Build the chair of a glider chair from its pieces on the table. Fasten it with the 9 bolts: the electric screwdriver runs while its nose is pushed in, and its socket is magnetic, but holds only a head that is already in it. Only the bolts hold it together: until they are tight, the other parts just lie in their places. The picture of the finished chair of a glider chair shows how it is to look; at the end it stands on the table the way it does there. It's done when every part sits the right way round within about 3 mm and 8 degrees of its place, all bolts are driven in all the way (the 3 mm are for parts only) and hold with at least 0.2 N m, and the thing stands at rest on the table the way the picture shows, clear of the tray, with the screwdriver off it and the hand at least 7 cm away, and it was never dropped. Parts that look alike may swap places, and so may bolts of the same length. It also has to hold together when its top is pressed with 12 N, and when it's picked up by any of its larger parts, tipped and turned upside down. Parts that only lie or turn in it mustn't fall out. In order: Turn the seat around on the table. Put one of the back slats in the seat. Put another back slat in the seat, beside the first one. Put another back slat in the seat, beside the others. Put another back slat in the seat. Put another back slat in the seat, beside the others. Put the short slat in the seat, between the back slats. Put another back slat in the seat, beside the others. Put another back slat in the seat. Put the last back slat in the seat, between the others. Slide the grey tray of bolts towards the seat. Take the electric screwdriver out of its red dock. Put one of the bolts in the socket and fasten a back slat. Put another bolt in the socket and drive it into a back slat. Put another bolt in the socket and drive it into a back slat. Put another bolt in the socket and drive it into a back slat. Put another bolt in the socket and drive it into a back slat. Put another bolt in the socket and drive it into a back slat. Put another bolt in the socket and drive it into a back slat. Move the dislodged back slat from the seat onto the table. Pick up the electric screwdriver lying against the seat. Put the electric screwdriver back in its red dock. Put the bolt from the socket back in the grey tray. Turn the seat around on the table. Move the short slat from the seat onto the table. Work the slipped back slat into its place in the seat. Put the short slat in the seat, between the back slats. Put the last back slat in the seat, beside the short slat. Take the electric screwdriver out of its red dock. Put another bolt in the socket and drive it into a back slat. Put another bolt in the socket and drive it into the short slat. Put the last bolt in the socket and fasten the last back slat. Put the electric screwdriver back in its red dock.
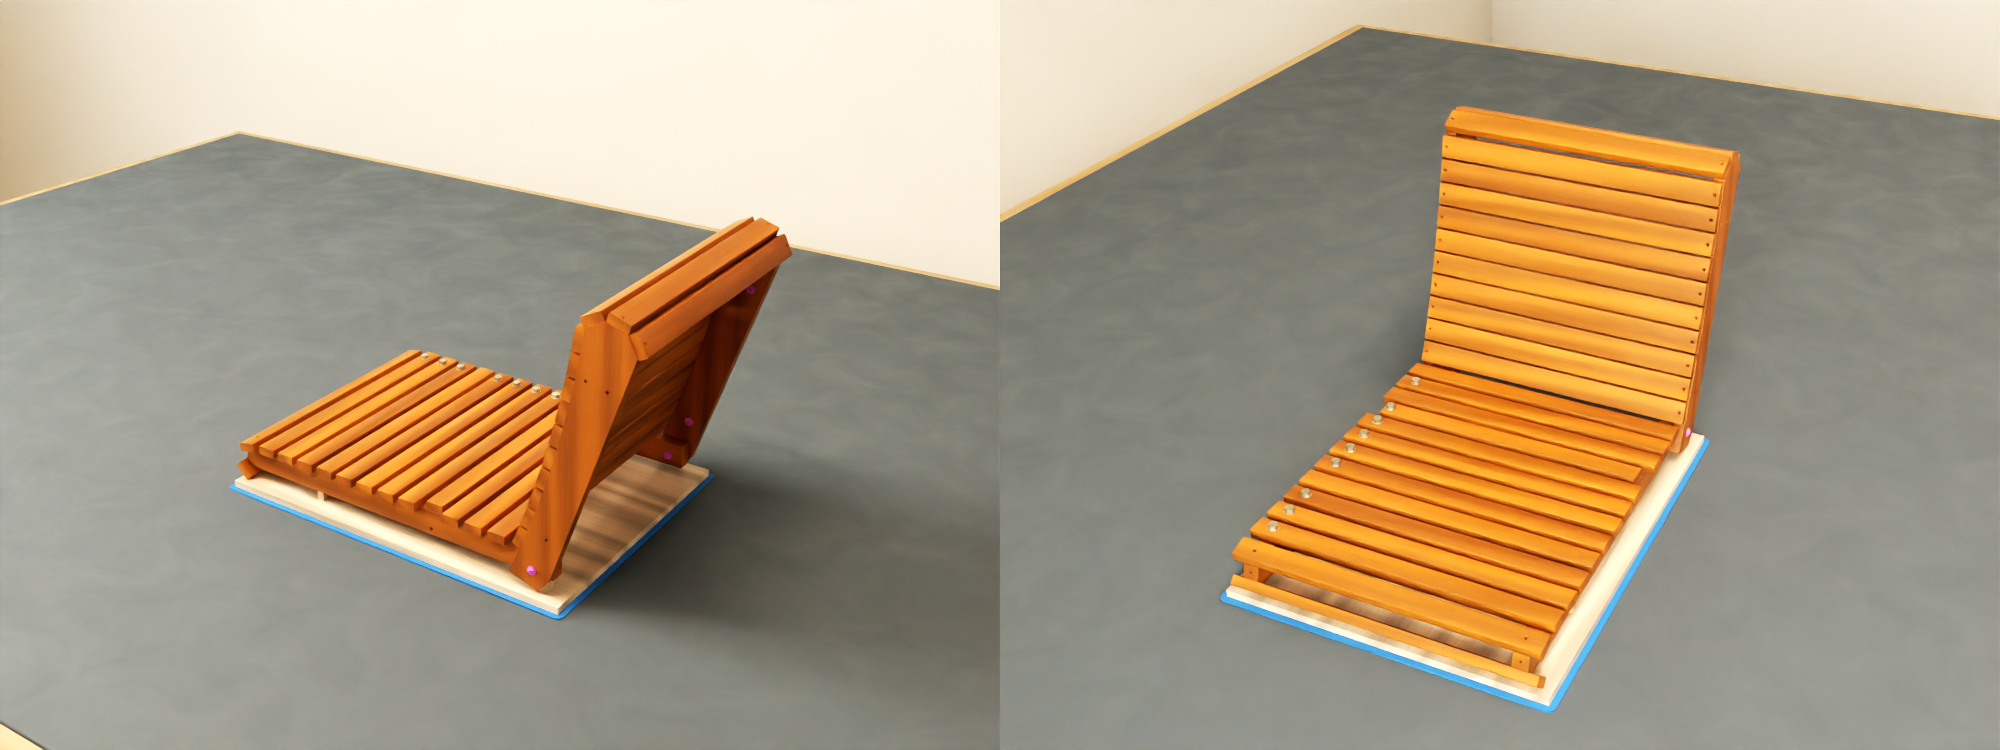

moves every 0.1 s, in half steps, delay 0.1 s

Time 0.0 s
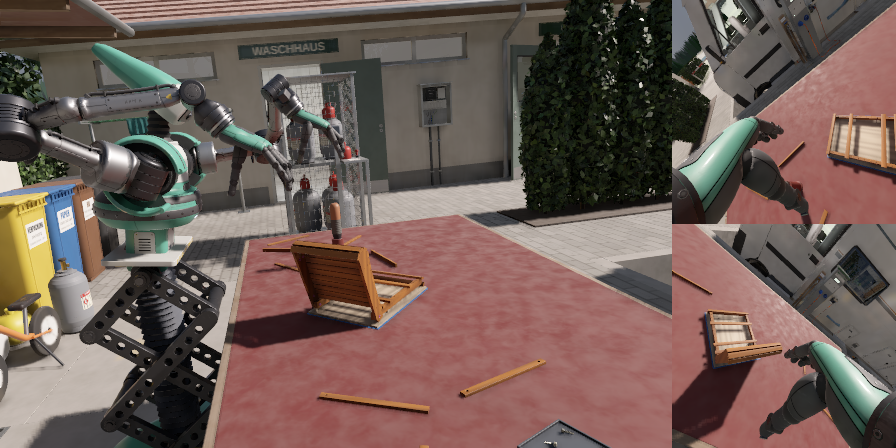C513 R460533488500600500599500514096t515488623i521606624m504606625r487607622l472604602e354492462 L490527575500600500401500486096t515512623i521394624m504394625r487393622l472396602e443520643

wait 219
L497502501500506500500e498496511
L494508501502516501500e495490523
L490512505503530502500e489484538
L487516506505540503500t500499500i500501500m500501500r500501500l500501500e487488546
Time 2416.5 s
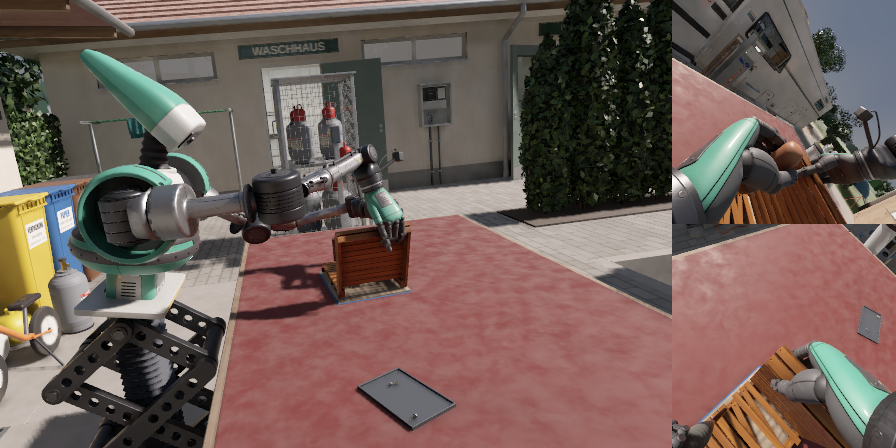C513 R532580540498589546548541423000t524545624i520565622m502552627r488553620l472603603e472535467 L533569573490499400400501510022t515475625i521437626m504437626r487434622l472432610e430581615

hold
Rm503481490
hold
hold
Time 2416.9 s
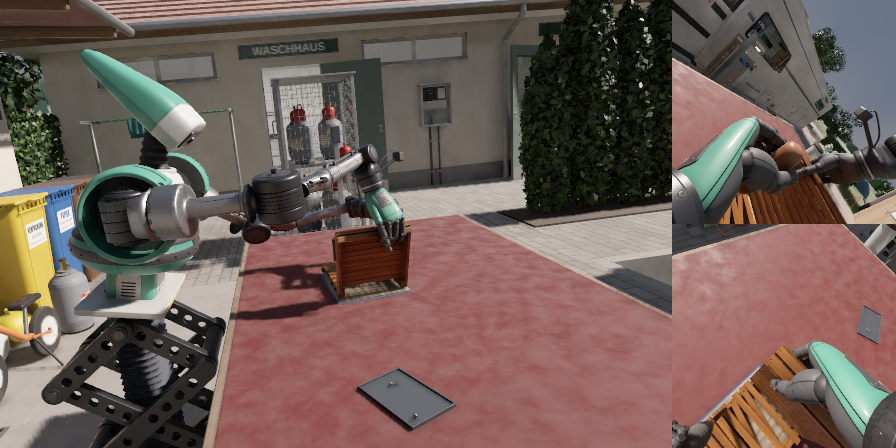C513 R532580540498589546548541423000t524545624i520566622m503552627r488552620l472603603e472535467 L533569573490499400400501510023t515475625i521437626m504437626r487434622l472432610e430581615

hold
hold
hold
hold
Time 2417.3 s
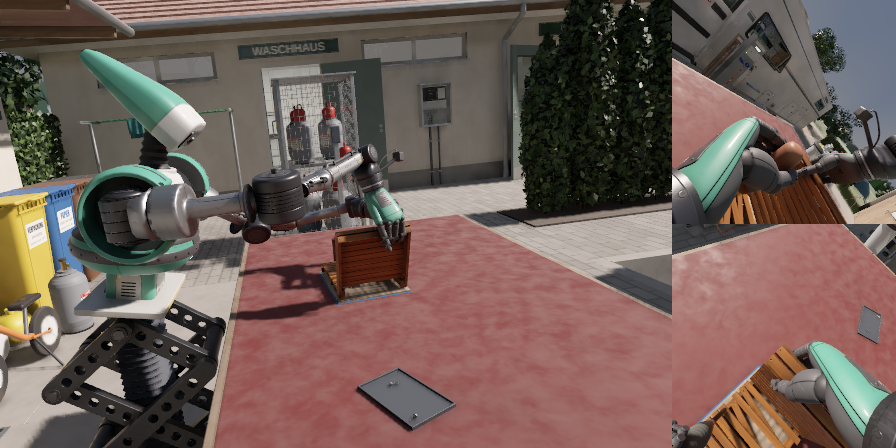C513 R531580540498589546548541423000t524545624i520566622m503552627r488552619l472603603e472535467 L533569573490499400400501510023t515475625i521437626m504437626r487434622l472432610e430581615

hold
hold
L500500500502498501500
L502500501502490501500
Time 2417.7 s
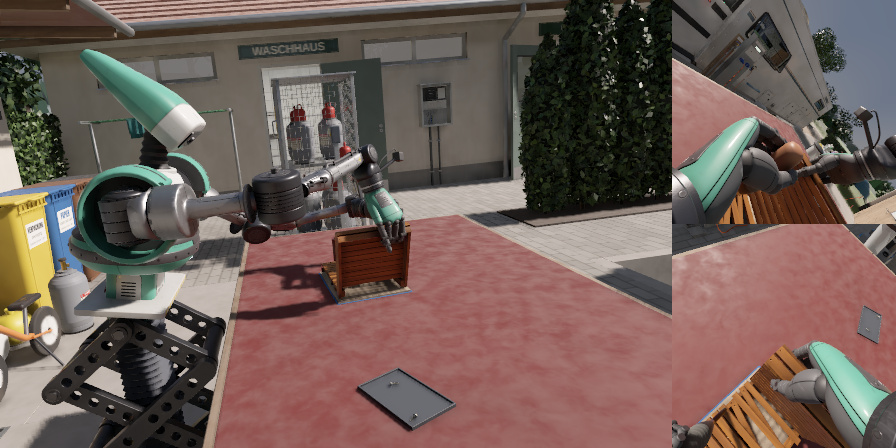C513 R532580540498589546548541423000t524545624i520566622m503552627r488552619l472603603e472535467 L533569573490499400400501510023t515475625i521437626m504437626r487434622l472432610e430581615

L507502500500488500500
Rt498542472m502486490 L517500497499492502500
Rt498543473m503481490 L525500490
Rm502481490 L529500485
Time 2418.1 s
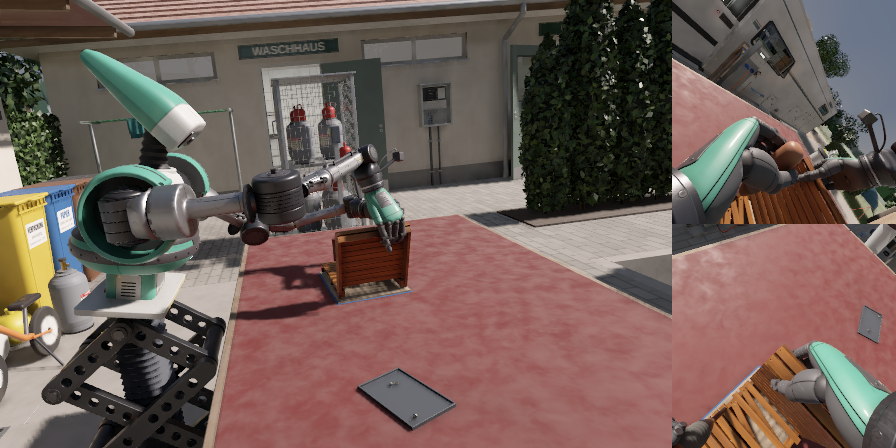C513 R531580540498588547548542423000t524545624i520566622m503552627r488552619l472603603e472535467 L534570573496499400400501504024t516475626i521437626m504437626r487435622l472434609e429582615

L529500481
L527500477
Rm502482490 L523500472
L519500467
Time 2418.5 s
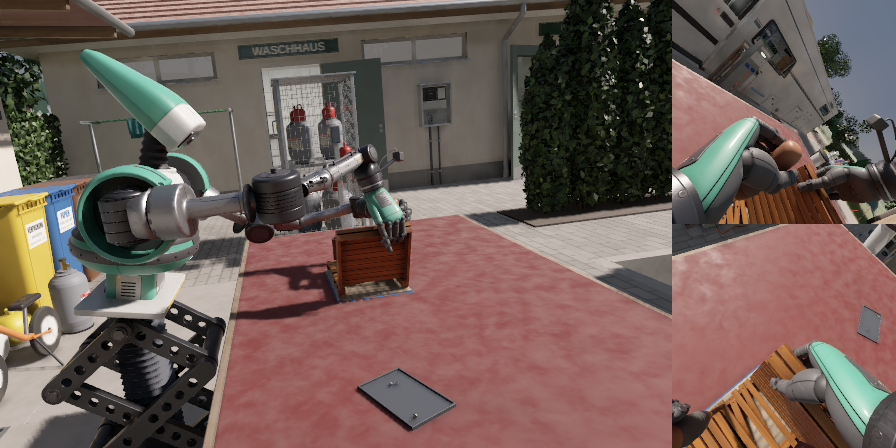C513 R532580540499589546548541423000t526546624i519568622m504552627r488552619l472603603e472535467 L540570570496499400400500504023t516475625i521437626m504437626r487437621l473435609e434579611

L513498470
Rm502482490 L508500481
hold
hold
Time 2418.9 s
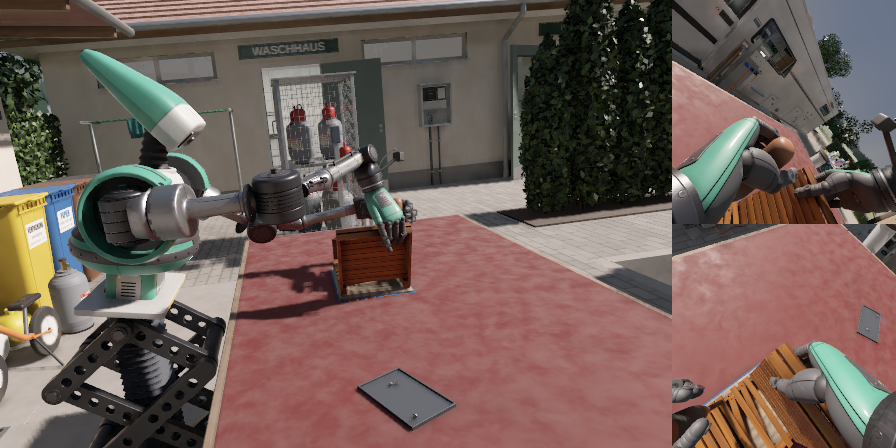C513 R532580540499589546548541422000t527547624i519568622m503552627r488552619l472603603e472535467 L542569564496499400400500504020t516473625i521437626m504437626r487437621l473435609e436579608

hold
hold
hold
hold
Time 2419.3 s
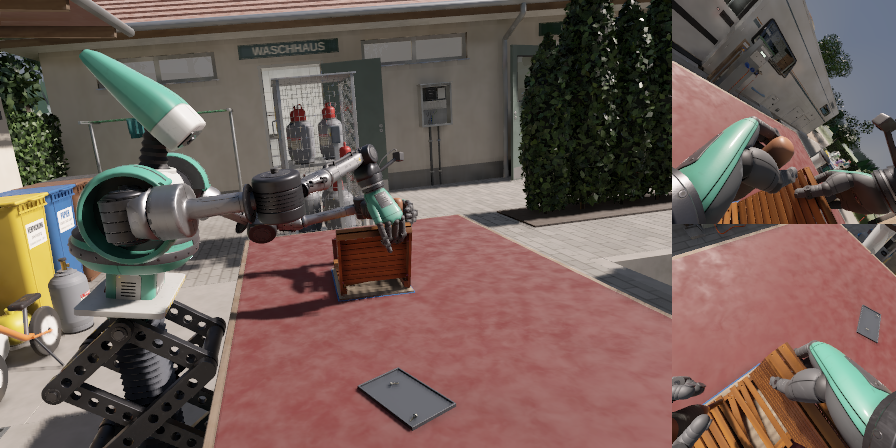C513 R532580540499589546548541422000t527547624i519569622m503552627r488552619l472603603e472535467 L542570564497500400400500503020t516472625i521437626m504437626r487437621l473435609e436579608

hold
hold
hold
hold
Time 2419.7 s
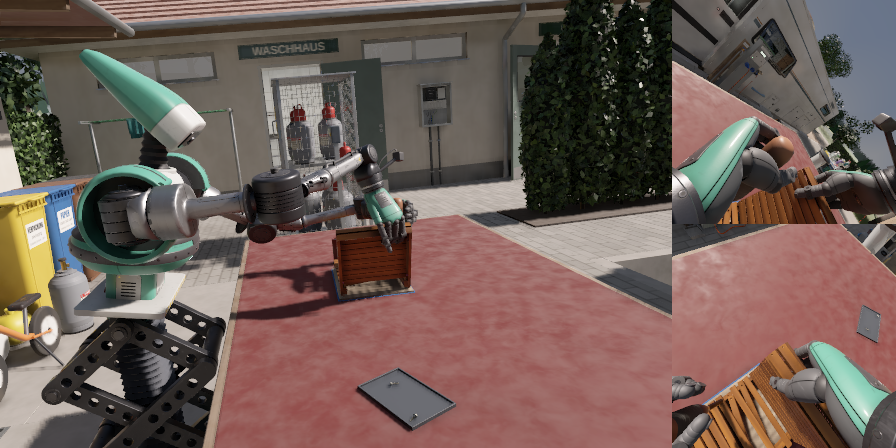C513 R532580540499589546548541422000t527547624i519569622m503552627r488552619l472603603e472535467 L542570564497500400400500503019t516472625i521437626m504437626r487437621l473435609e436579608

hold
hold
hold
hold
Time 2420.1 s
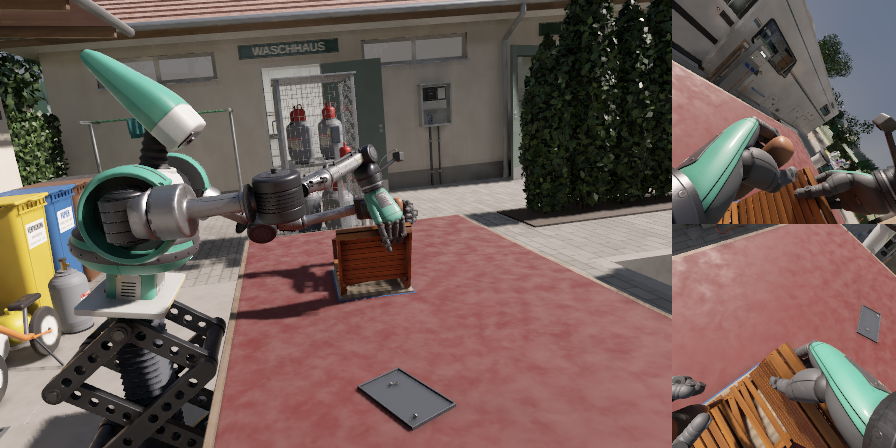C513 R532580540499589546548541422000t527547624i519569622m503552627r488552619l472603603e472535467 L543570564497500400400500503019t516471625i521437626m504437626r487437621l473435609e436579608

hold
L499498502
hold
hold
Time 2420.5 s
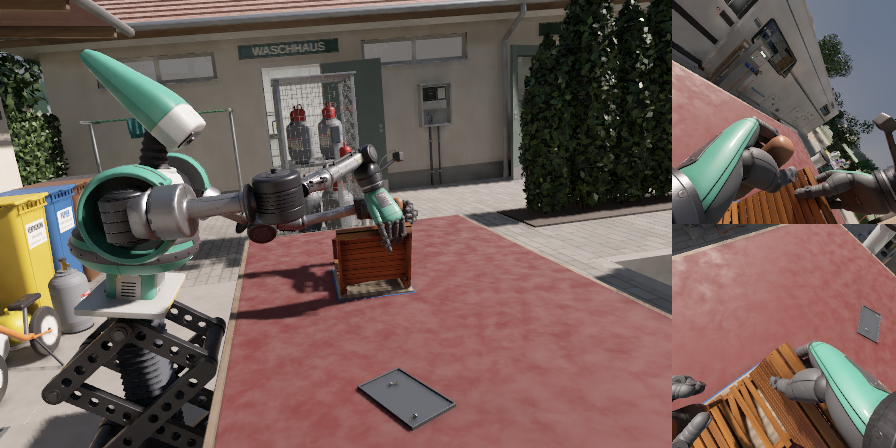C513 R532580540499589546548541422000t527547624i519569622m503551627r488552619l472603603e472535467 L542570564497500400400500503019t516471625i521437626m504437626r487437621l473435609e436579608

Ri501486498m502483491 L500498500
hold
L498498489
Rm502482490 L495498475e496504502
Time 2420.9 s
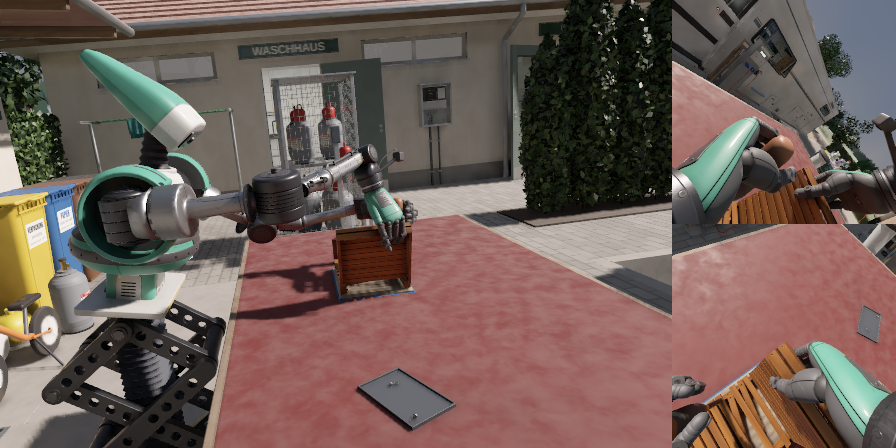C513 R532580540498589546548541423000t528547624i519569623m504552627r488552619l472603603e472535467 L542570564497499400400500503018t515471625i521437626m504437626r487437621l473435609e436579608

L491500466
L491500463
L487500465
L484500466
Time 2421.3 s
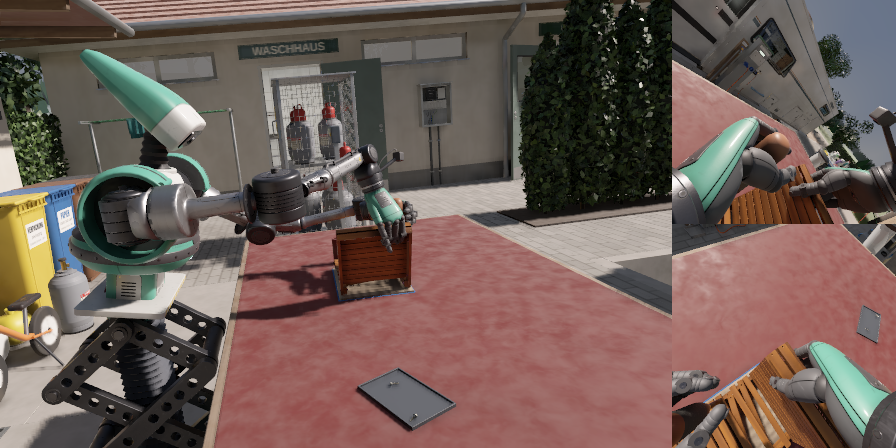C513 R532580540499589546548541422000t527547624i519569623m503551627r488552619l472603603e472535467 L541569559497499400400500503017t515470625i521437626m504437626r487437621l473435609e435580608

L481500471
L476500470
L473500472
L468500472
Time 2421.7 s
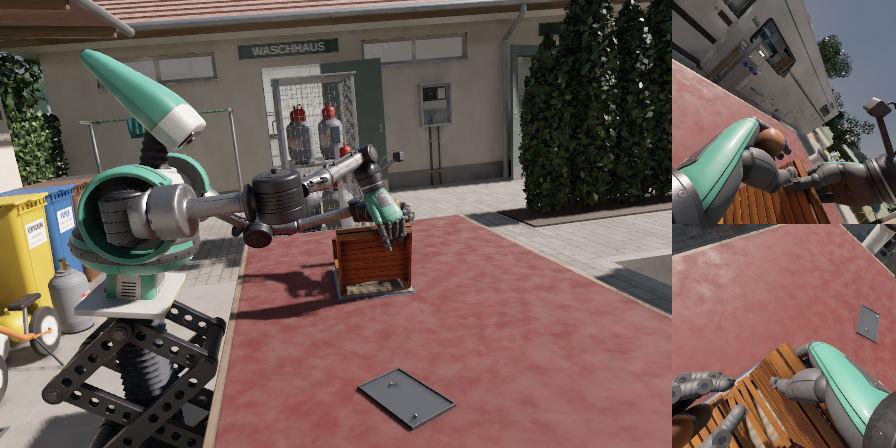C513 R532580539499589546547541422000t527547624i519569623m503551627r488552619l472603603e472535467 L538569556497500400400501503019t514471625i521437626m504437626r487437621l473435609e432583609

Rt497541474 L476500475
L484500477
Rm503480489
hold
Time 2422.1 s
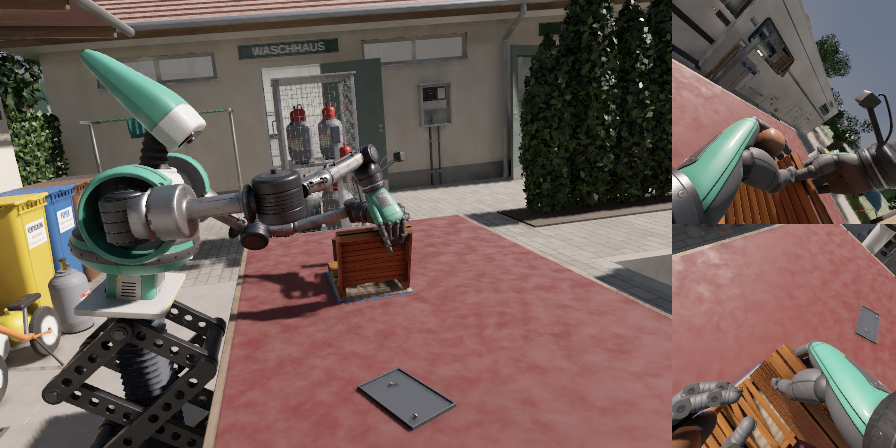C513 R532580538498589546548541422000t524547624i519569623m503553627r488552619l472603603e472535466 L535569554497500400400501503019t515471625i521437626m504438626r487437621l472435609e429585611

hold
Rt500541473
hold
hold
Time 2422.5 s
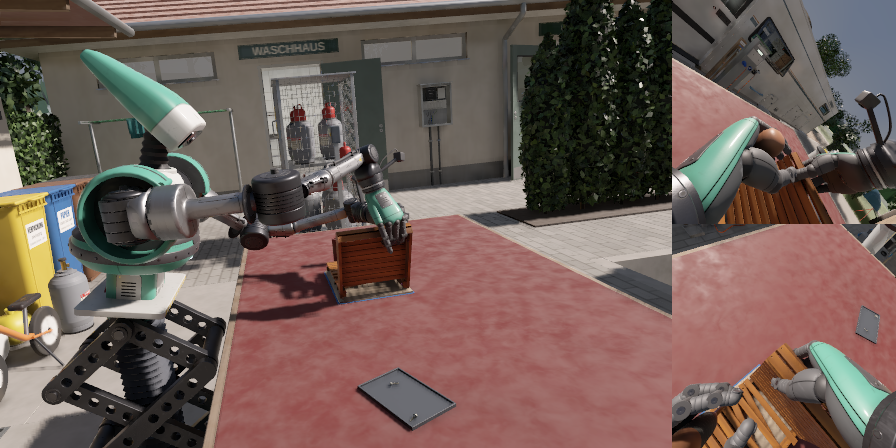C513 R532580538498589546548541422000t524547624i519569623m503553627r488552619l472603603e472535466 L535569554497500400400501503019t515471625i521437626m504438626r487437621l472435609e429585611

hold
Rt501541473
hold
hold
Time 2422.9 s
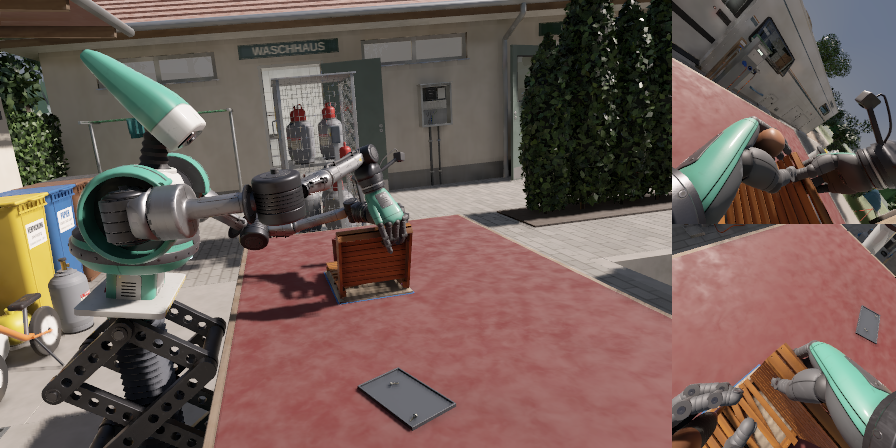C513 R532580538498589546548541422000t524547624i519569623m503554628r488552619l472603603e472535466 L535569554497500400400501503018t515471625i521437626m504438626r487437621l472435609e429585611

hold
Rm503479489
Rt502541473
hold
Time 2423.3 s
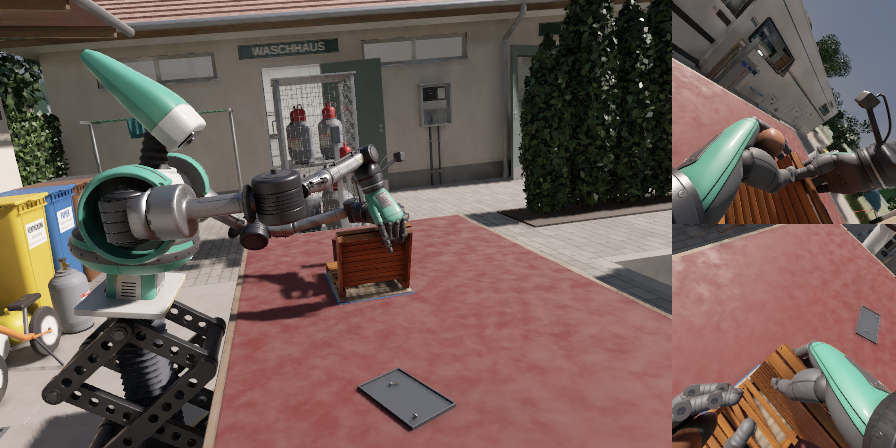C513 R532580538498589546548541422000t524547624i519569623m503554628r488552619l472603603e472535466 L535569554497500400400501503018t515470625i521437626m504438626r487437621l472435609e429585611

hold
hold
hold
Rt502541473
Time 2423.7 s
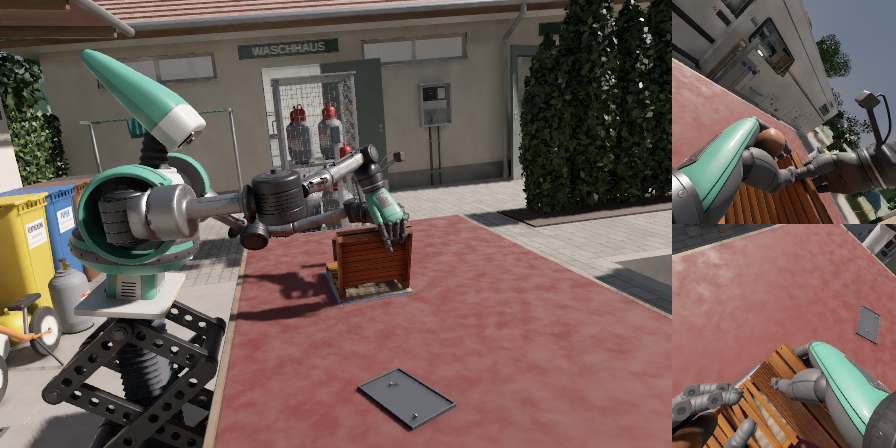C513 R532580538498589546548541422000t525547624i519569623m503554628r488552619l472603603e472535466 L535569554497500400400501503018t515471625i521437626m504438626r487437621l472435609e429585611

hold
Rt503541473
hold
hold
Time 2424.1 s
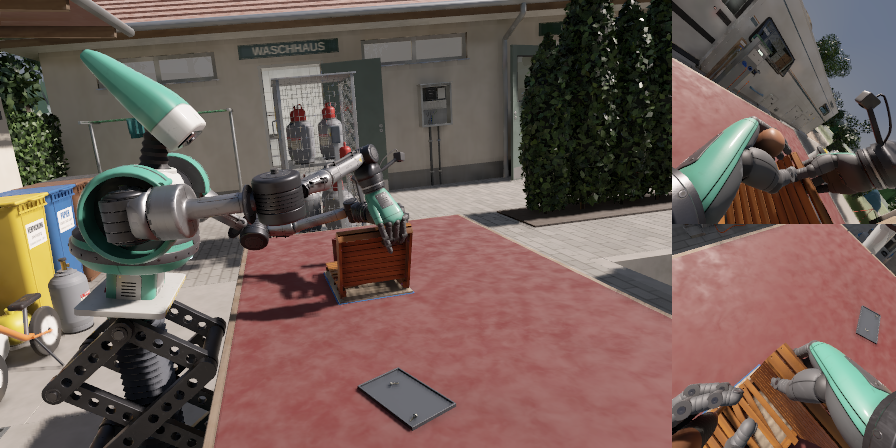C513 R532580538498589546548541422000t525547624i519569623m503554628r488552619l472603603e472535466 L535569554497500400400501503019t515471625i521437626m504438626r487437621l472435609e429585611

hold
hold
hold
Rt503541473i500486497
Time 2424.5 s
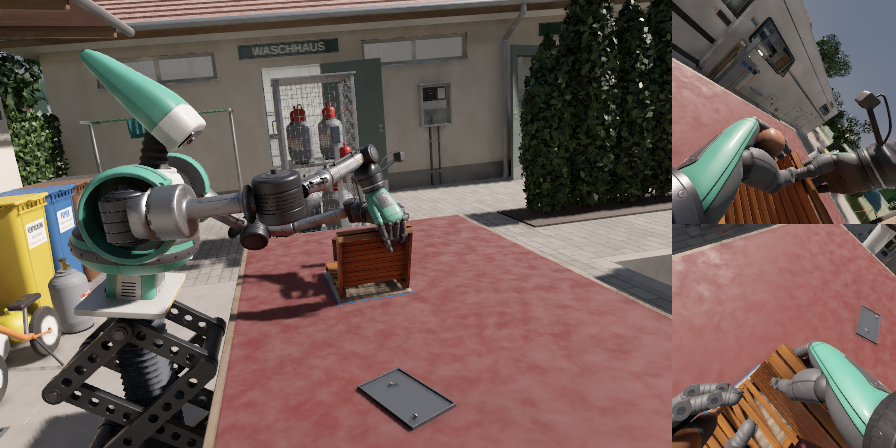C513 R532580538498589546548541423000t525547624i520569623m503554628r488552619l472603603e472535466 L535569554497500400400501503020t515472625i521437626m504438626r487437621l472435609e429585611

hold
Rm503478488
Ri500488498
Rt504541473
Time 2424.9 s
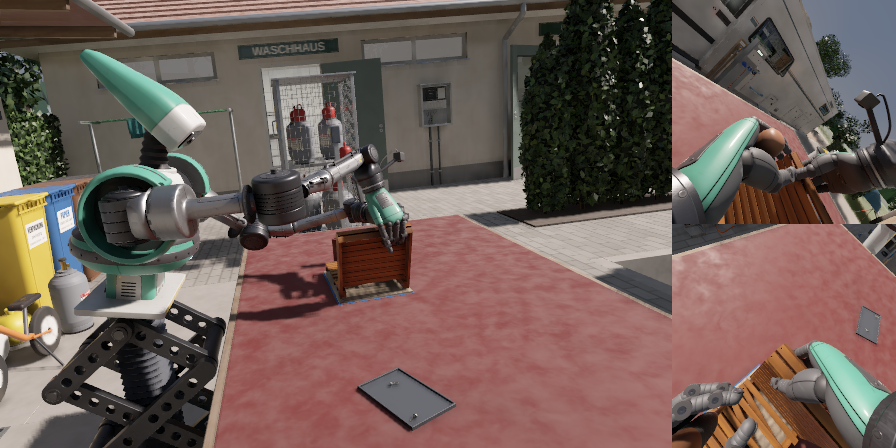C513 R532580538498589546548541423000t525547624i519568622m503554628r488552619l472603603e472535466 L535569554497500400400501503019t515471625i521437626m504438626r487437621l472435609e429585611

hold
hold
hold
hold
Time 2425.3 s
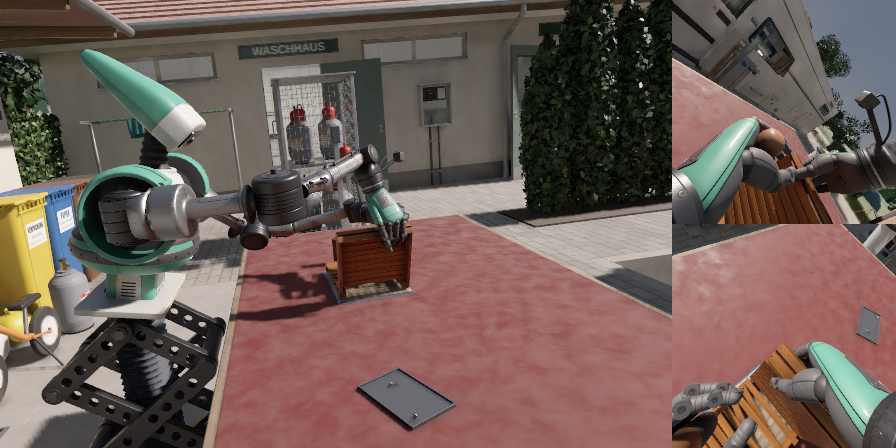C513 R532580538498589546548541423000t525547624i519569622m503554628r488552619l472603603e472535466 L535569554497500400400501503019t515471625i521437626m504438626r487437621l472435609e429585611

hold
hold
hold
hold
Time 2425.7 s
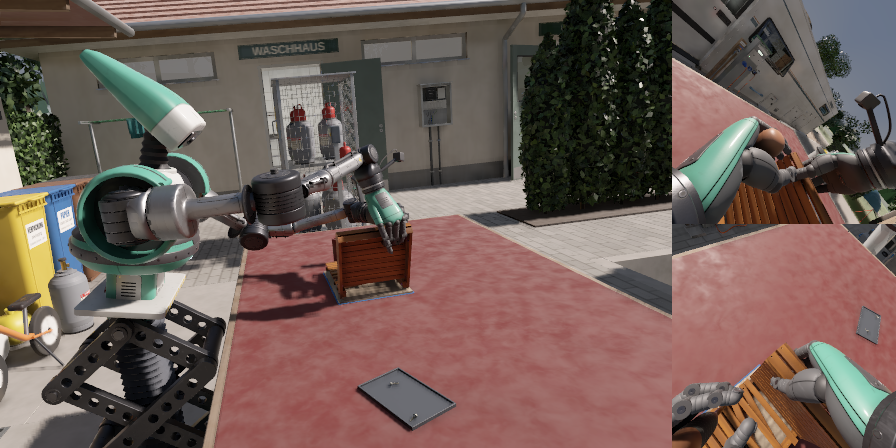C513 R532580538498589546548541423000t526547624i518569622m503554628r488552619l472603603e472535466 L535569554497500400400501503019t515471625i521437626m504438626r487437621l472435609e429585611

hold
hold
hold
Rt504540473
